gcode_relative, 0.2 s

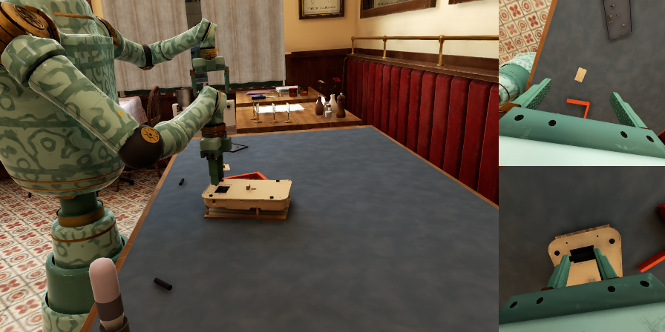R 402 -12 98, 0 0 -100, 24 97 0, 45. L 380 417 284, 0 0 -100, 97 26 0, 110. Base. Camera 475 -1046 465, 2 95 -31, 100 -4 -6

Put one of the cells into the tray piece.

T1 G91 G1 X0.4 Y0.1 Z-2.4 A0.0 B0.0 C0.0 S35.0
